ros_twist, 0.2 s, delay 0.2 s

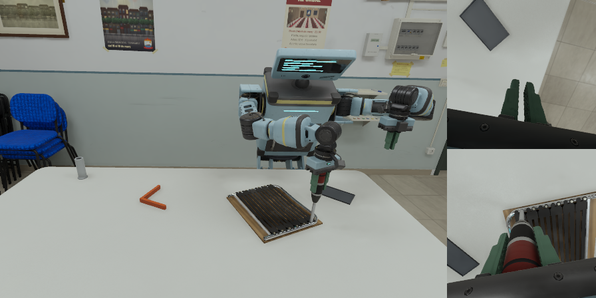R 608 -43 177, 0 0 -100, 43 -90 0, 37. L 438 297 275, 0 0 -100, 0 100 0, 9. Base. Camera 1411 -408 654, -92 2 -38, 1 100 2

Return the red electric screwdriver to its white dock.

right_twist: {linear: {x: 0.000, y: 0.000, z: 0.000}, angular: {x: 0.00, y: 0.00, z: 0.00}}
right_gripper: {position: 0.027}
left_twist: {linear: {x: 0.000, y: 0.000, z: 0.000}, angular: {x: 0.00, y: 0.00, z: 0.00}}
left_gripper: {position: 0.010}
cmd_vel: {linear: {x: 0.000, y: 0.000}, angular: {z: 0.00}}
